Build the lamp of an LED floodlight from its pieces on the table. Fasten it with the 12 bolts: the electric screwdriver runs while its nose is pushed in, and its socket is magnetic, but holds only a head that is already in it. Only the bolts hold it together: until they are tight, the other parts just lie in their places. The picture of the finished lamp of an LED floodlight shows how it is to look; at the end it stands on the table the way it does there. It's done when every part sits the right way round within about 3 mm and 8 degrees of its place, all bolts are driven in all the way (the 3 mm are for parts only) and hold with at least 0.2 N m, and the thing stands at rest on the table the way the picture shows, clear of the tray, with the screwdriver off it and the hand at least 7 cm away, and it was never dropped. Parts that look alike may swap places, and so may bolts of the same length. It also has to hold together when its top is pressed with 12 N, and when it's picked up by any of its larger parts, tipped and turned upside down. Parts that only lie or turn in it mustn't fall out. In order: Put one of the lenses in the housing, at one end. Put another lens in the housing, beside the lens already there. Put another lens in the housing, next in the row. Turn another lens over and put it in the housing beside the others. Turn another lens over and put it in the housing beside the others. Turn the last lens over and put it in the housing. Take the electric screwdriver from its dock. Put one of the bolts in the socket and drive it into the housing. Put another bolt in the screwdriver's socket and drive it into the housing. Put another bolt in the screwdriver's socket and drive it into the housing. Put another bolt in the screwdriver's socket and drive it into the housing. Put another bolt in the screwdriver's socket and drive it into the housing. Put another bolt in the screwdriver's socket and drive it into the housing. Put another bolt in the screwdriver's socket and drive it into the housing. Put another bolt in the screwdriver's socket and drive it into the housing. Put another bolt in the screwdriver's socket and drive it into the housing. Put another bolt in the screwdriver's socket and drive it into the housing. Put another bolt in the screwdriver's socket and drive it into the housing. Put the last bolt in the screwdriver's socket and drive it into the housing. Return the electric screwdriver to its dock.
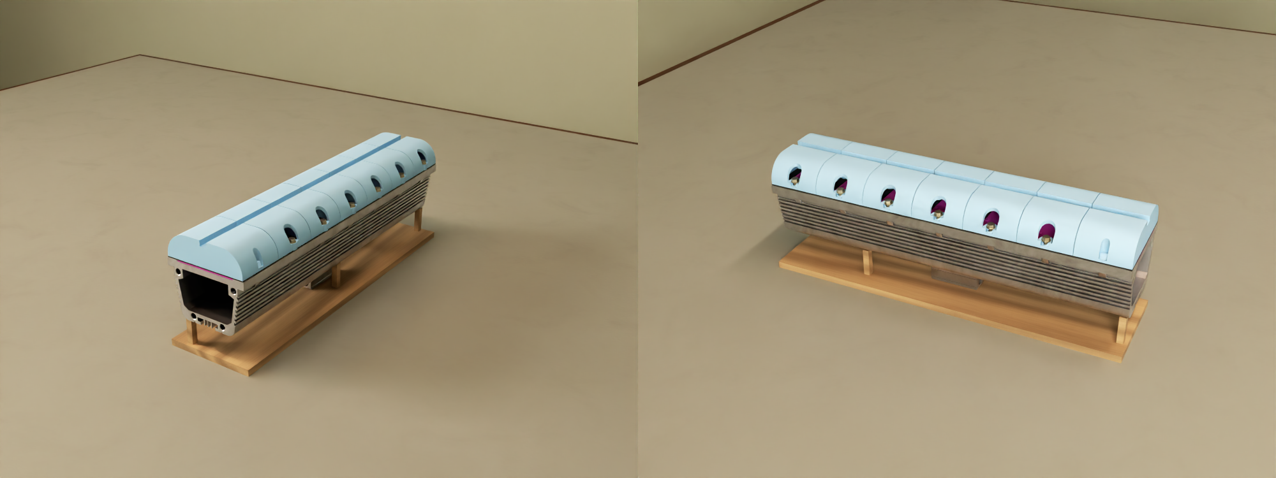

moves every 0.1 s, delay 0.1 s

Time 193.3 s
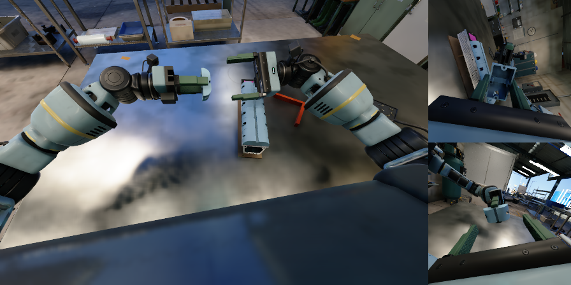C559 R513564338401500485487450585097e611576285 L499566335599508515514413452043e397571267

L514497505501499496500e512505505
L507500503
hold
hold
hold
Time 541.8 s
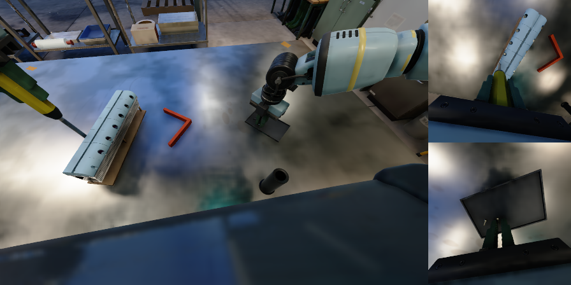C559 R546612335500600500568500427009e605525298 L407554307501600499599499516029e370519243

hold
R500502500500500500497
hold
R500502501500500500497
hold
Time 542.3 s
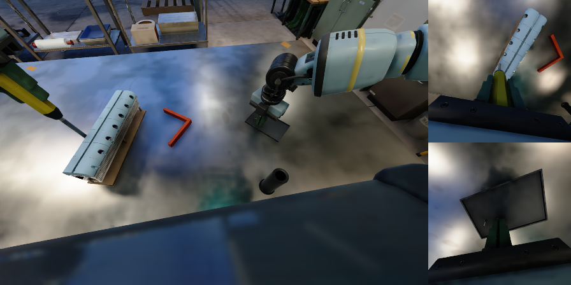C559 R546612335500600500568500427003e605525298 L407554307501600500599499516029e370519243

hold
hold
hold
hold
hold
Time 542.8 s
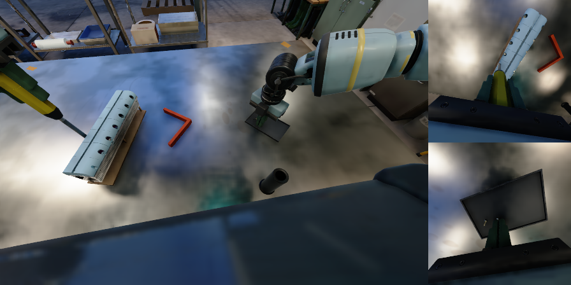C559 R546612335500600500568500427002e605525298 L407554307501600500599499516029e370519243

L500504500
hold
L500504501
hold
hold
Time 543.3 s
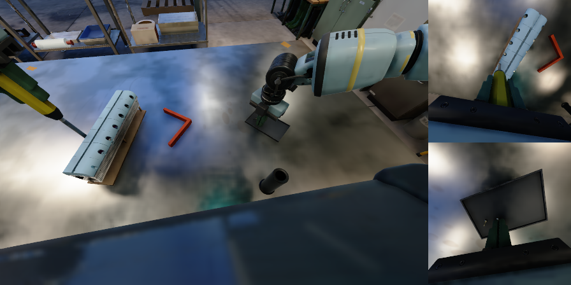C559 R546612335500600500568500427002e605525298 L407554307501600500599499516029e370520243

L501504500
hold
hold
hold
hold
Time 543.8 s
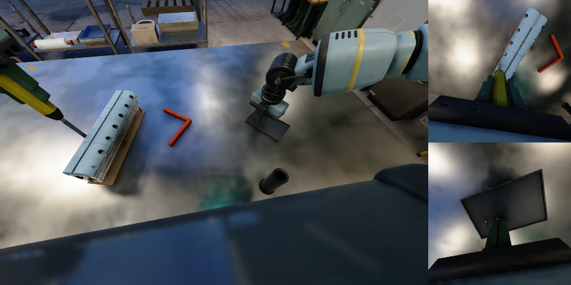C559 R546612335500600500568500427002e605525298 L407554307500600500599500516029e370520243

L500504501
hold
L500504500
hold
hold
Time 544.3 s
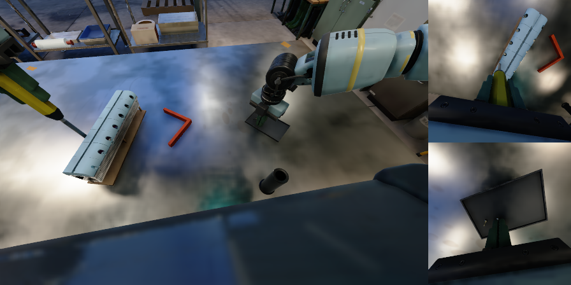C559 R546612335500600500568500427002e605525298 L407554307501600500599499516029e370520243

hold
L500504500
hold
hold
L500504501
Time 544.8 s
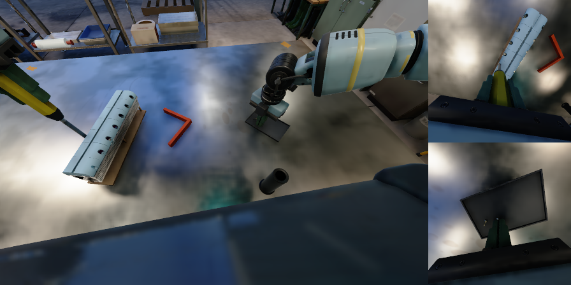C559 R546612335500600500568500427002e605525298 L407555307501600500599499516029e369520243

hold
L499504501
hold
hold
hold
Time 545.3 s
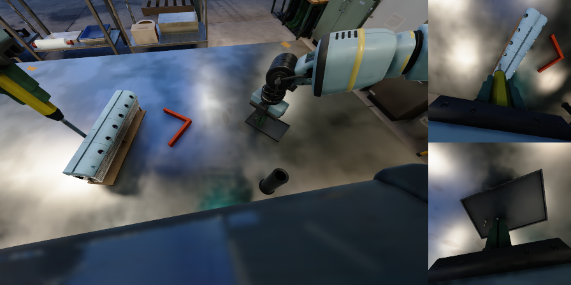C559 R546612335500600500568500427002e605525298 L407555307501600500599499516029e369520243

L500504500
hold
hold
hold
hold
hold
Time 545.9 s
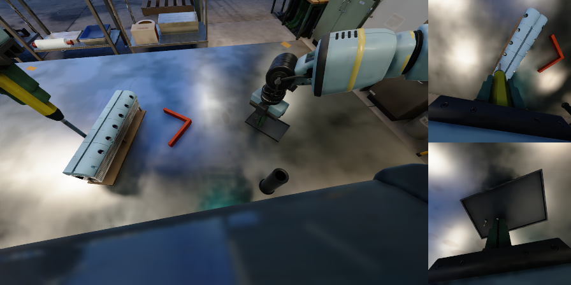C559 R546612335500600500568500427002e605525298 L407555307501600500599499516029e369520243

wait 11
R500500500 L500502501
R500497500 L499499501
R497491500500498501500 L500493501
R492486499500494503500 L500486500
R483484498500487507500 L503477501e504487503
R472484497501479512500 L507474502
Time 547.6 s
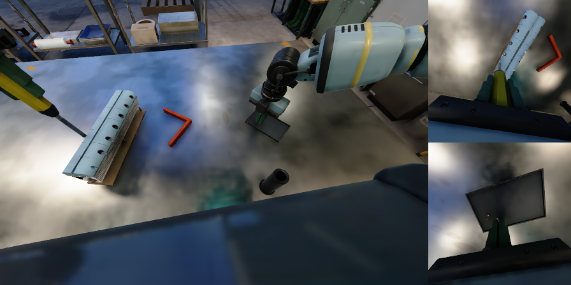C559 R544608335497600500573502432002e606524297 L407551307501600500599499516029e370519243

R463486496502473516500 L515476506
R459489492503468519500 L524482510
R456487493506466521500 L535483513
R455488493508466521500 L545485515e526484526
R454488493511467522500 L549486517
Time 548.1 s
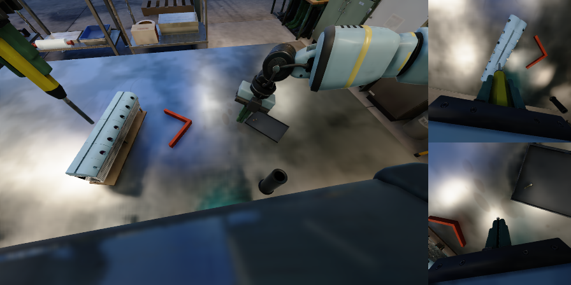C559 R522602332466594496593533482002e606529298 L420541312501600500599499516029e377513251

R454487494513468522500 L549488519
R455486495516469523500 L548490519e535487526
R455488494518471523500e492523504 L544491519
R455488492520473524500 L538492516
R456486491522474524500 L529496512
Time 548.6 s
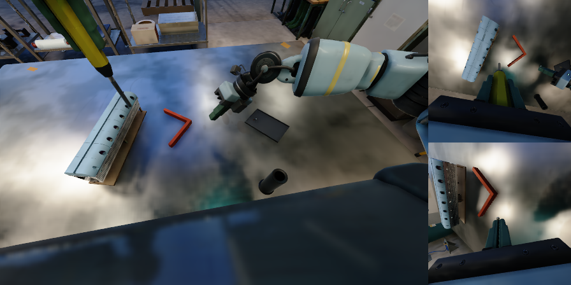C559 R497595329434575491564562546002e603541300 L446535322501600499599499516029e396505266

R456486491524476524500 L518500508
R455484492526479524500 L508501504
R456485492528482525500 L503502501
R458485492529484525500
R460486493529486524500
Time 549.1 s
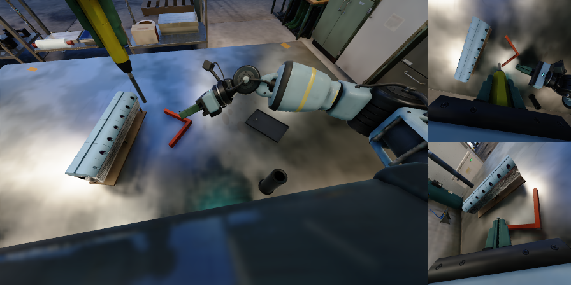C559 R473587325411544488510544589002e594559301 L453536325501600500599499516029e403505271

R461486495527488523500
R465488495523492519500 L499499500
R472492495517495514500
R481496496511497508500
R489500498505499504500e490505501
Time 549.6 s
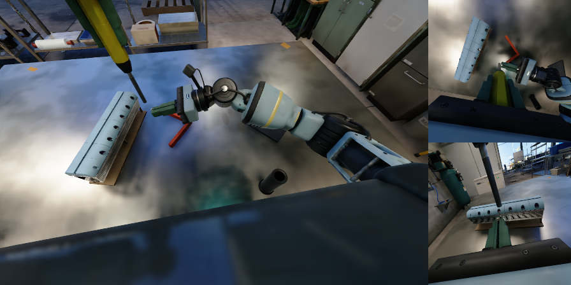C559 R455581322403518485485502599002e579578298 L452536325501600500599499516029e403505271

R495500500
hold
R500499499
hold
hold
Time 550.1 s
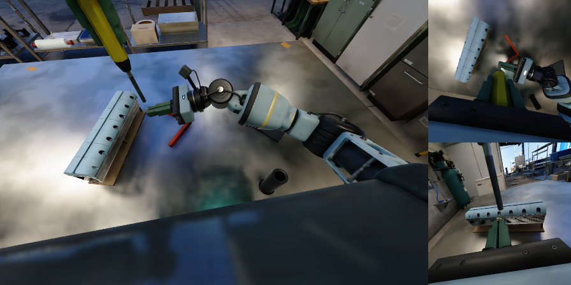C559 R453580322402516485485499599002e576578298 L452535325501600500599499516029e403504271

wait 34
L501501497
L501504494
L500506494
L499506495
L500506497
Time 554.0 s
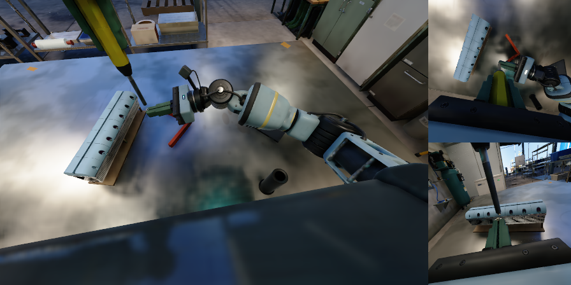C559 R453580322402516485485499599002e576579298 L453537323501600500599499516029e402505270

L501505499
L501504499
L500504499
R500499500 L500504499
L500504500
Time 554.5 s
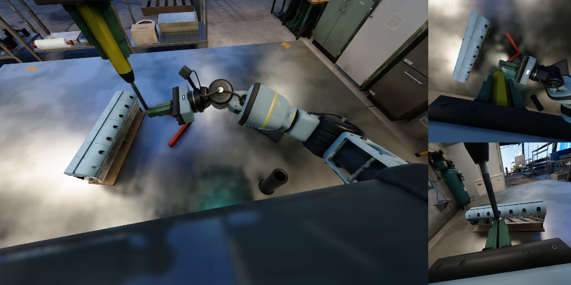C559 R453580322403517485485499599002e576578298 L453540322501600500599499516029e400507270

L500504501
L500505500
L500506500e499499499
hold
L499505499
